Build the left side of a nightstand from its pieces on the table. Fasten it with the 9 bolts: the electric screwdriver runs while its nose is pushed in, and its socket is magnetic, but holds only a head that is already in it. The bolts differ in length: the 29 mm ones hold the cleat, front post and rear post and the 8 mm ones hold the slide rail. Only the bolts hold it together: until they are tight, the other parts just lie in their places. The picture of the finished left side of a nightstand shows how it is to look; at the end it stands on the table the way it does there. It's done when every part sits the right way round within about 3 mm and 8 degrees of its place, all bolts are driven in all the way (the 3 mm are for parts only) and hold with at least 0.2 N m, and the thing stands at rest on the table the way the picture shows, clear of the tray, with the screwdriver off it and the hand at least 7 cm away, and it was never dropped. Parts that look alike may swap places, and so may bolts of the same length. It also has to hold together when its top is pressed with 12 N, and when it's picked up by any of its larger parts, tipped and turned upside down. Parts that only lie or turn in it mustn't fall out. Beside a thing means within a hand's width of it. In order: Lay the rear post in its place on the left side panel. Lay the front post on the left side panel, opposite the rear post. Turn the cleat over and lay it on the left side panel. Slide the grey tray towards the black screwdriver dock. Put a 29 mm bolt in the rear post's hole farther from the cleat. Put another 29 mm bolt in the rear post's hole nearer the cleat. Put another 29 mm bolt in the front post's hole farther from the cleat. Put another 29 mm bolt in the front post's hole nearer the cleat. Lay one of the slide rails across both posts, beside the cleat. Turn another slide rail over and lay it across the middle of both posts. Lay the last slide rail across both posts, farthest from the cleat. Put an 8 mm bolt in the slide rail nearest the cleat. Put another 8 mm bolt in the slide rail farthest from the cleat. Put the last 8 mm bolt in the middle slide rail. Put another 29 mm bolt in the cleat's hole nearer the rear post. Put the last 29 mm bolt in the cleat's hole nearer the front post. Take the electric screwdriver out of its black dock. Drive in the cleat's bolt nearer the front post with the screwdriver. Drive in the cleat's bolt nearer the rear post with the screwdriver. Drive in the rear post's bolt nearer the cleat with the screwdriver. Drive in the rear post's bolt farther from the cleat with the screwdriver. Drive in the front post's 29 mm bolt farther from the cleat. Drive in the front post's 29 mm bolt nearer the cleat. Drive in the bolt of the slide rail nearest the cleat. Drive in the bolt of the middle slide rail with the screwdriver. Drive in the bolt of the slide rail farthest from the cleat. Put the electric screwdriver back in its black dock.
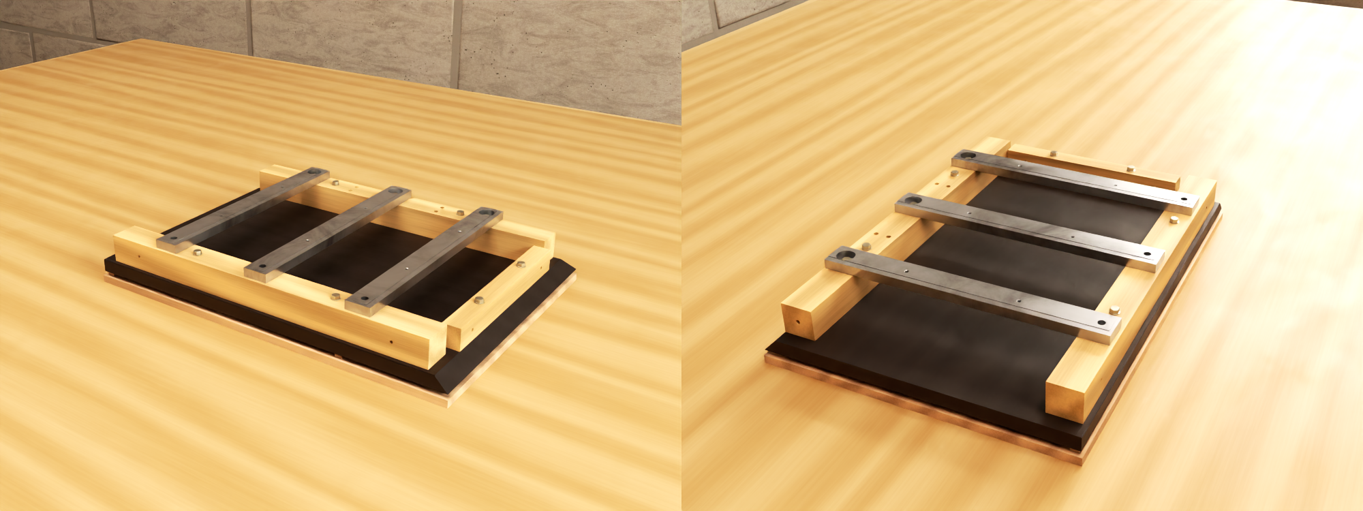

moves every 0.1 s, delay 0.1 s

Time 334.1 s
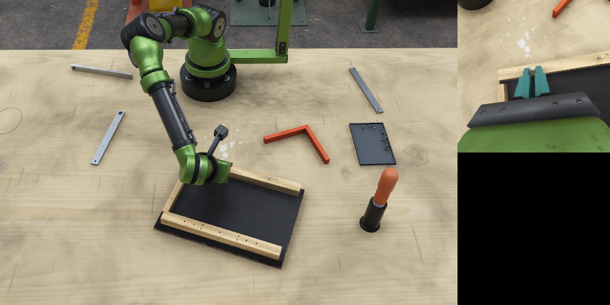C550 R494734435521576562594500467012e454655464

hold
hold
hold
hold
hold
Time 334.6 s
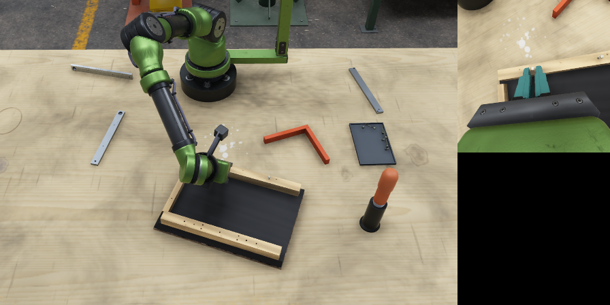C550 R494734435521576562594500467012e454655464

hold
hold
hold
hold
hold
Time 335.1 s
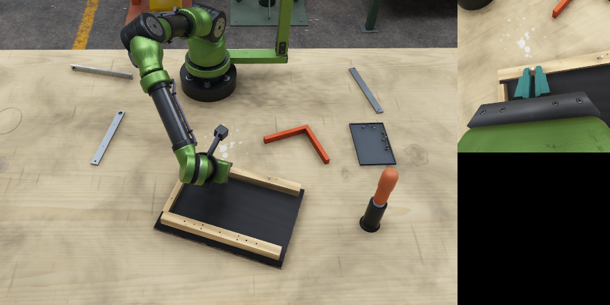C550 R494734435521576562594500467012e454655464

hold
hold
hold
hold
hold
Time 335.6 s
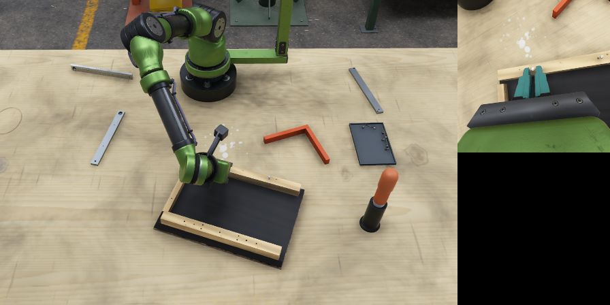C550 R494734435521576562594500467012e454655464

hold
hold
hold
hold
hold
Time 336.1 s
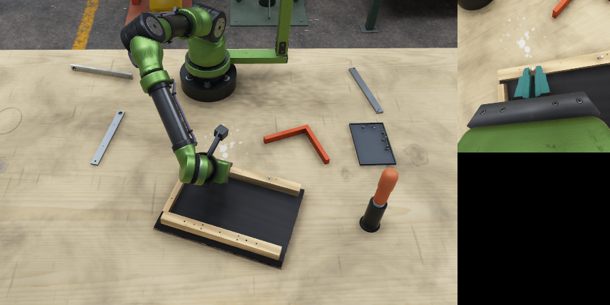C550 R494734435521576562594500467012e454655464

hold
hold
hold
hold
hold
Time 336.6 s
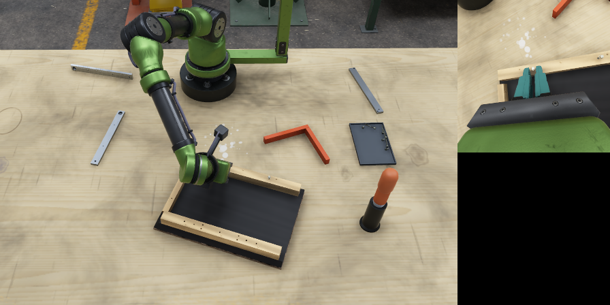C550 R494734435521576562594500467012e454655464

hold
hold
hold
hold
hold
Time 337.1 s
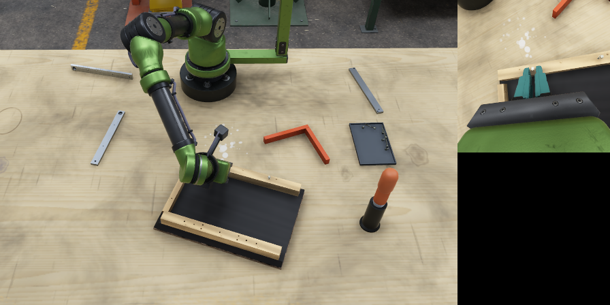C550 R494734435521576562594500467012e454655464

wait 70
R500498501
R500495501
R501491501499500500500
R505488501498498501500e501493504
R513487500496495501500
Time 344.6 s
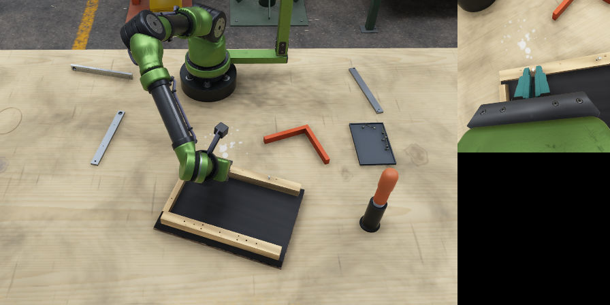C550 R494731436521577561594500467012e454653465

R523488500493491502500
R533492500490488503500
R543498500487484503500
R548504502486483502500e527493495
R549506506485482501500
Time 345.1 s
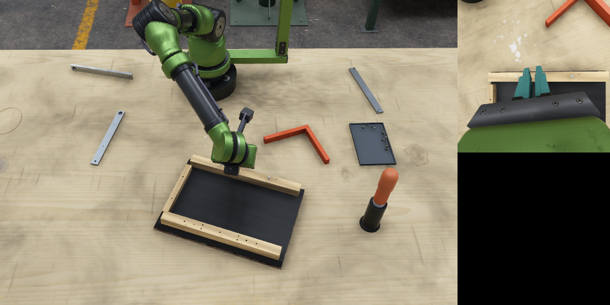C550 R511727436505587549599500488012e466647464

R547506511485482500500
R547504515485482499500
R547504518485483497500e522492502
R548504519486483496500
R548505518487483496500
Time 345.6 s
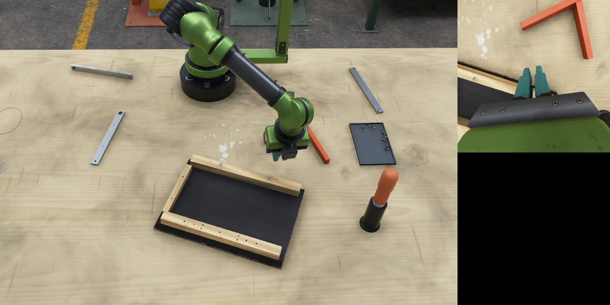C550 R536730443495597524598500521012e479643465

R548504517487483496500
R548503517487484495500e527499501
R549502516488485494500
R551502516489485493500
R552502517490485493500
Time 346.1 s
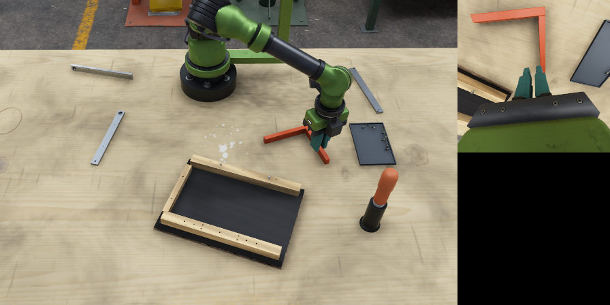C550 R562732453500600500587500549012e495642466

R552502519490486493500
R551502521491487493500e531506504
R550501522492487492500
R549500522493487492500
R545500522493488493500
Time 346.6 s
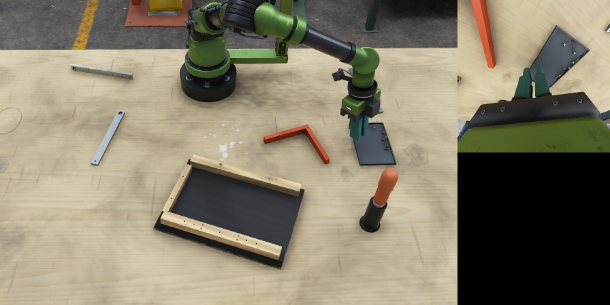C550 R587733462513598486573500568012e509645469

R540502520494490493500e525508507
R533502517495492494500
R523501512497494496500
R513500507498496497500
hold
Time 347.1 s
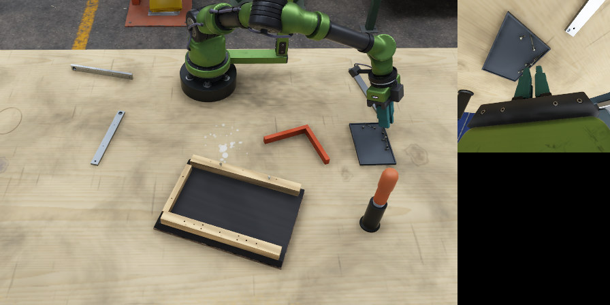C550 R607734473527594480560500580012e522648473

hold
hold
hold
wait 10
R499503501
R497507502
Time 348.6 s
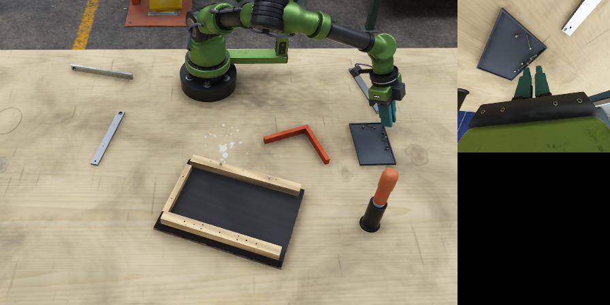C550 R607734473528594480559500580012e522648473

R493512505
R491516507
R492516507
R494514505
R496510502
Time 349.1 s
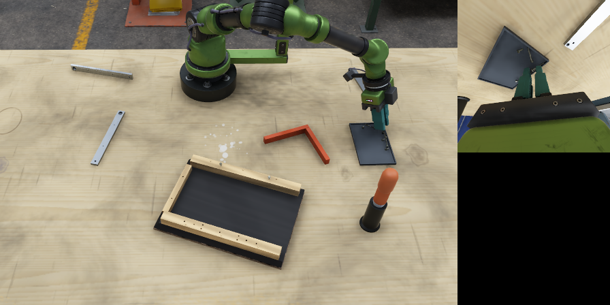C550 R604741476528594480559500580012e522649472

R498506500
Re500504497
hold
hold
R500500500500500500488
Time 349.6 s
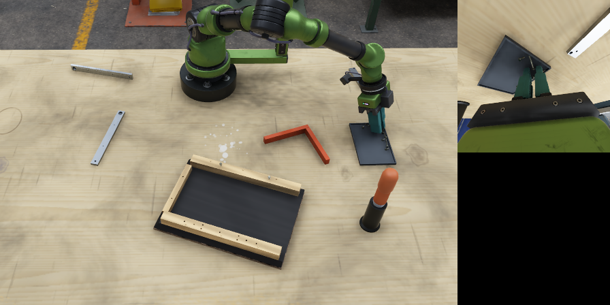C550 R603743476528594480559500580012e522650472

hold
hold
hold
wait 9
R500499500500501500500
R499497500500502500500
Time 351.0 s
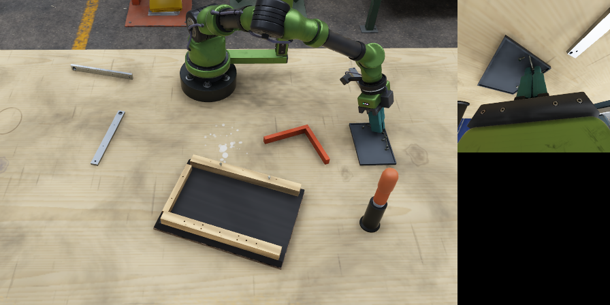C550 R603743476528594480560500580006e522650472

R499496499500504500500
R499495497500510500500
R498495494500518500500
R496495492500526500500
R494497492500531500500
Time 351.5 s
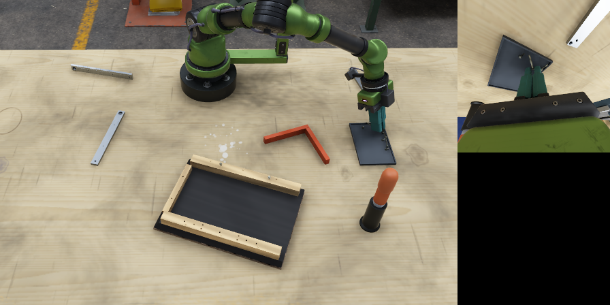C550 R602740474522594473578500562006e524648475

R493499492500534500500e511501508
R493501492500535500500
R494500492500535500500
R494500492500534500500
R494502493500530500500
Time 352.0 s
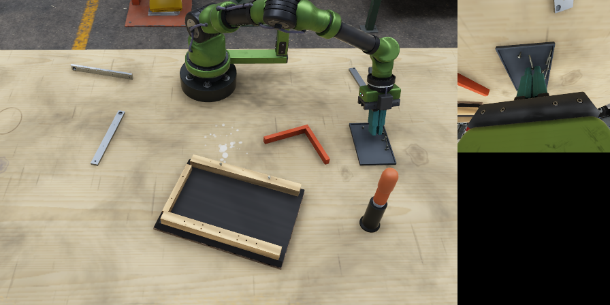C550 R599740469501594466600500503006e530649479

R495505495500524500500
R497506497500517500500
R499505498500510500500
R500503499e502505498
R500502500
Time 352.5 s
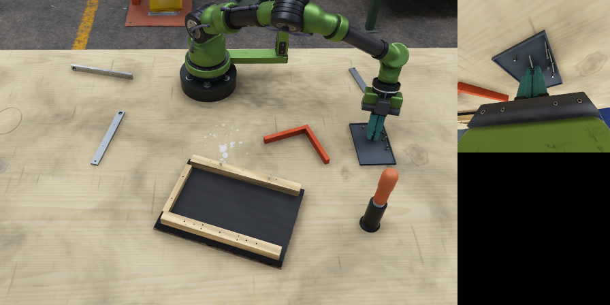C550 R597742468492594467597500476006e533652480

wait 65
R500500500500500500514
R500500500500500500507
hold
hold
hold
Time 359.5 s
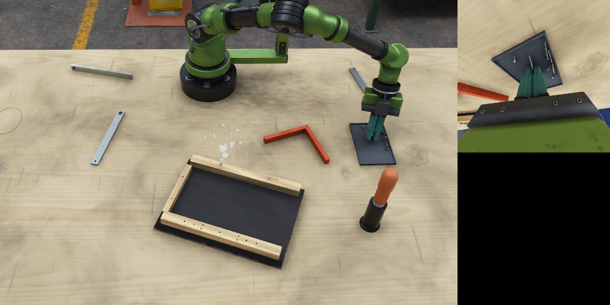C550 R597743468492594467597500476008e533652479

hold
hold
R500498500
R499494500501500500500
R500492500505500499500
R501491501511500497500
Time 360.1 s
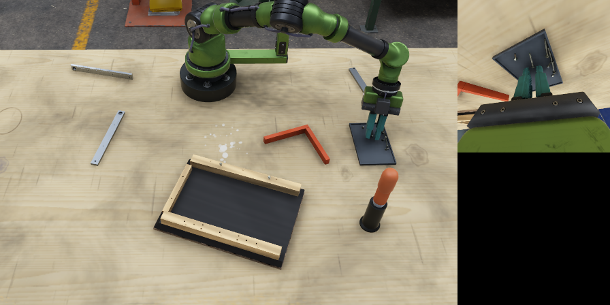C550 R597741468492595470597500476013e532652479

R502493502519501495500
R502495502526500494500
R501497502531500492500e476523467
R501497502534500491503
R501497501535500491500
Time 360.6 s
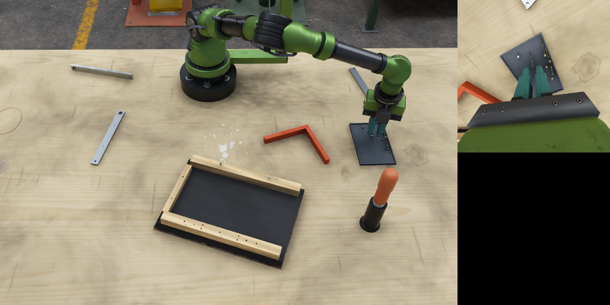C550 R598738469504598517597500475013e521660465

R502497502534500491500
R501496502531500492500e490540481
R501495501527500493503
R501497500520500495496
R500498500513500496500
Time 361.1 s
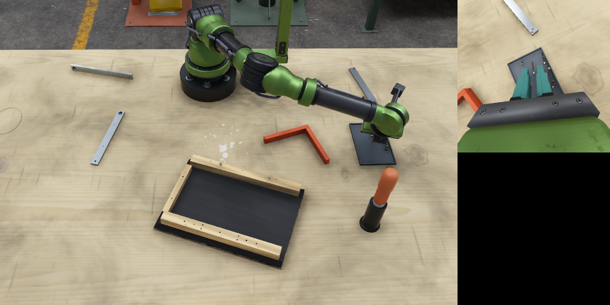C550 R598736469516575564597500475016e517678456

R500499500507500498500
hold
hold
hold
hold
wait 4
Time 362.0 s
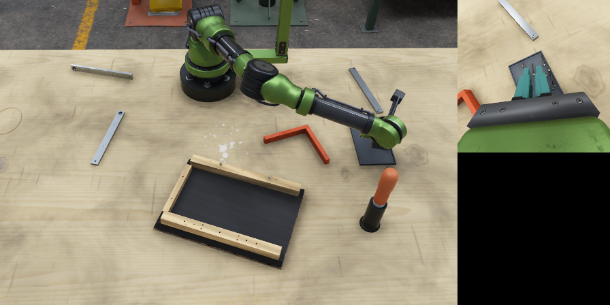C550 R598735469517571568597500475012e517680456

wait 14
R500502503
R500505508
R501508512
R502511515
R501511513500501500500
R500508507
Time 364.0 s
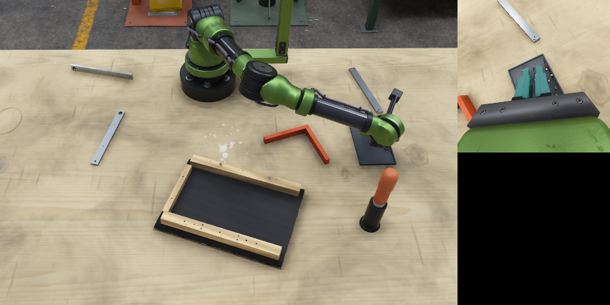C550 R599739474517571568597500476012e516681456

R500505501
R501505499
hold
R500501500
R500500500500500500488
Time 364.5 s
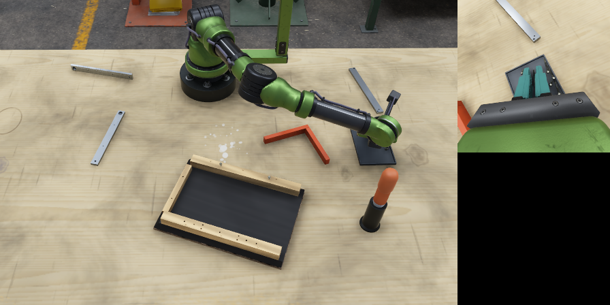C550 R599742475518571568597500475012e516682455

hold
hold
hold
hold
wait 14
R499497500
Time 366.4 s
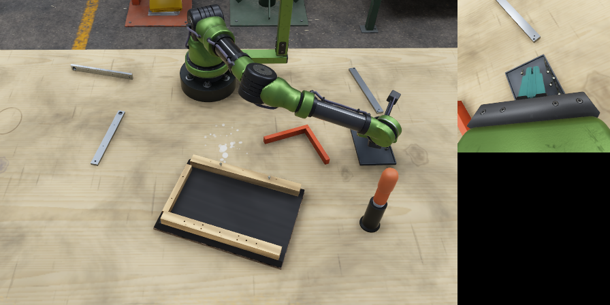C550 R599742475518571568597500475002e516682455

R499494501
R499488500
R498482498499500500500
R494478493497500501500
R487476487494500502500e488480500
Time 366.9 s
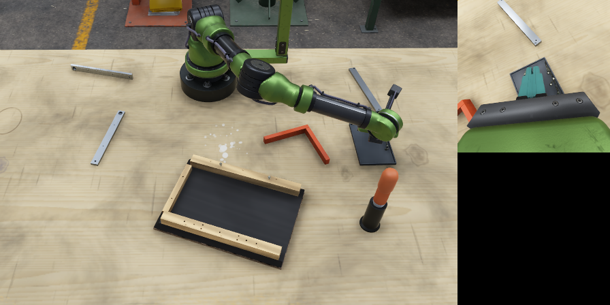C550 R598735474518572567597500474002e514677455

R478477480490500503500
R470478473486501504500
R466480467484501505500
R464481464483501505500
R462485463483501506500e476470508
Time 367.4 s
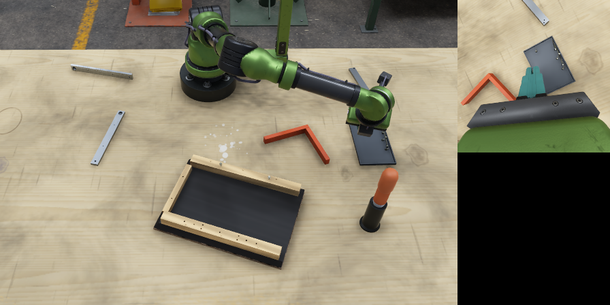C550 R582723459513588546596499473002e502660457

R460490463482501506500
R460493463481501506500
R459494461480501506500
R460497460480501507500e480478512
R460500460480501507500
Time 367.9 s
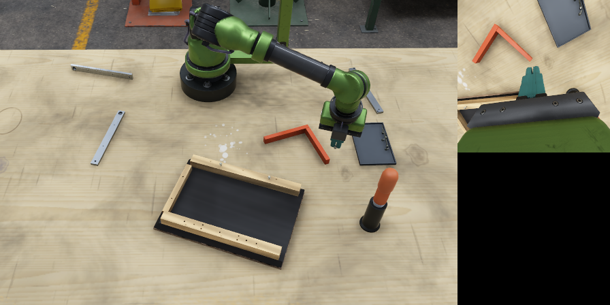C550 R563719441505599516596500471002e492648462

R461500461480501507500
R460498462480501506500
R460499462480501506500e485486512
R461502460480501507500
R461505461481501507500
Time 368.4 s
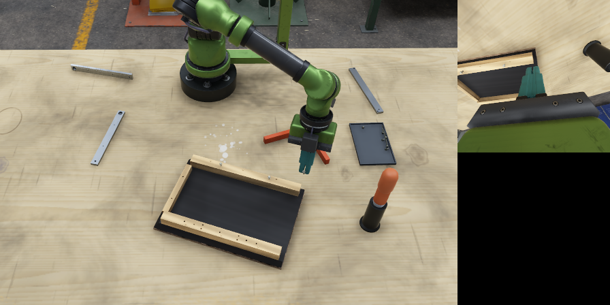C550 R542719420494598479595500469002e483639468

R460507463482501506500
R460508465482501506500e490498503
R461509465483501506500
R464509468485501505500
R470507472486501504500
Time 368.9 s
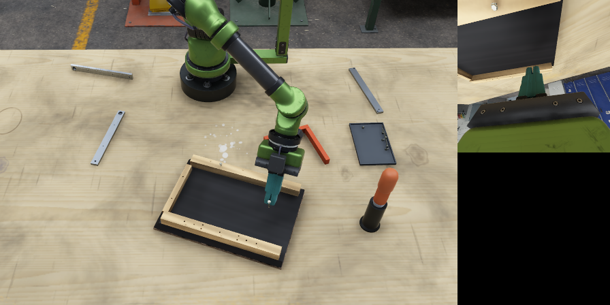C550 R519724399482583448594500467002e477637471

R478505479489501504500
R486504486493500503500
R493502493
R497501498
hold
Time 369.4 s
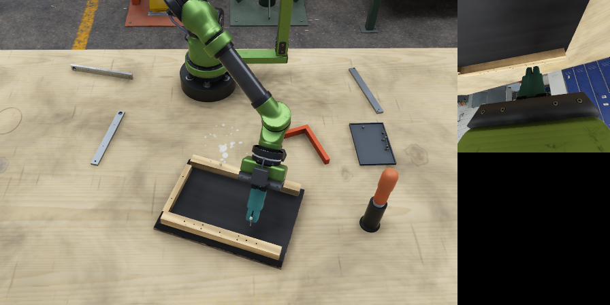C550 R512726392479576439594500467002e477638470

hold
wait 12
R500500499
R499503497
R498506495
R497508493
